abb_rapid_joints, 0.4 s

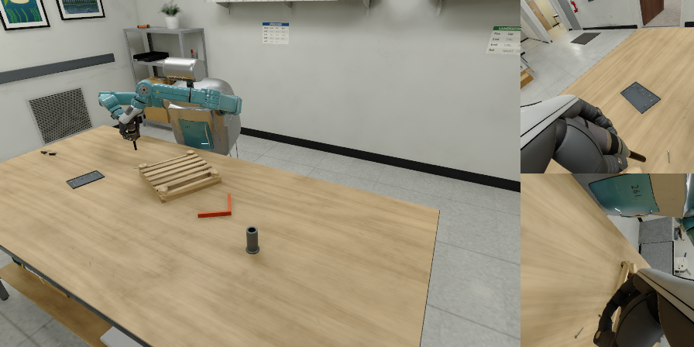R joints 111 73 -80 126 115 -61 -85, 486 -200 113, 56 18 -81, -51 84 -17, 0, tips 18 39 106, 19 52 108, 7 45 62. L joints 131 9 -88 67 103 -73 38, 614 -52 229, -25 -15 -96, -87 46 15, 25, tips 18 -26 124, 24 -66 124, 6 -66 123. Torso joints 107. Base. Camera 1680 975 761, -82 -31 -49, -34 94 -2
T_ROB_R: MoveAbsJ [111.0,73.0,-79.9,126.3,115.2,-60.9,-85.3], vmax, fine, tool0;
T_ROB_R: g_MoveTo 0.0;
T_ROB_R: Set_thumb [17.9,39.1,106.1];
T_ROB_R: Set_index [19.1,51.6,107.9];
T_ROB_R: Set_middle [6.8,45.2,62.5];
T_ROB_L: MoveAbsJ [131.5,9.1,-88.0,66.9,103.1,-72.5,38.3], vmax, fine, tool0;
T_ROB_L: g_MoveTo 25.0;
T_ROB_L: Set_thumb [18.0,-26.2,123.6];
T_ROB_L: Set_index [24.2,-66.3,124.3];
T_ROB_L: Set_middle [5.6,-65.9,123.4];
Set_torso [107.4];
Set_base [0.0,0.0,0.0];

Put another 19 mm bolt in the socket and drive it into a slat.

T_ROB_R: MoveAbsJ [110.9,73.0,-80.0,127.4,114.4,-61.2,-85.6], vmax, fine, tool0;
T_ROB_R: Set_thumb [18.9,43.1,103.1];
T_ROB_R: Set_index [20.1,48.2,105.6];
T_ROB_R: Set_middle [6.8,44.5,62.7];
T_ROB_L: MoveAbsJ [122.5,8.5,-80.5,66.1,113.6,-67.7,39.3], vmax, fine, tool0;
T_ROB_L: g_MoveTo 9.7;
T_ROB_L: Set_thumb [19.0,-59.2,110.6];
T_ROB_L: Set_index [22.0,-52.2,120.0];
T_ROB_L: Set_middle [5.9,-51.8,116.4];
Set_torso [109.8];
